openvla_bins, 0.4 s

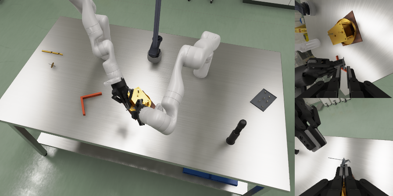R -105 34 1253, 37 89 26, -91 29 29, 1. L -52 61 1179, -35 -10 93, 7 99 13, 13. Camera 1235, -1 -56 -83

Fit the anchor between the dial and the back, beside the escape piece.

128 128 128 128 128 128 0 126 128 132 128 128 128 39
